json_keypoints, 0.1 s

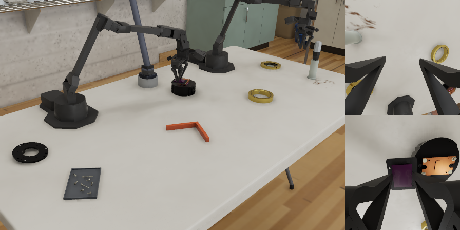R 224 -3 100, 0 1 -100, -44 90 1, 32. L 500 582 196, 9 -27 -96, 8 -96 28, 60. Camera 1310 -1138 703, -63 63 -45, 70 71 2
{"right": {"points": [224.2, -4.5, 220.4, 235.9, -26.8, 100.2, 212.7, 20.1, 100.6]}, "left": {"points": [489.6, 614.5, 311.2, 503.2, 544.1, 207.1, 496.9, 620.4, 185.1]}}

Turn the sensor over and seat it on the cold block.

{"right": {"points": [224.3, -4.5, 220.7, 235.1, -25.0, 100.5, 213.6, 18.3, 100.9]}, "left": {"points": [477.8, 645.0, 322.0, 491.1, 584.8, 211.5, 480.4, 662.9, 196.8]}}
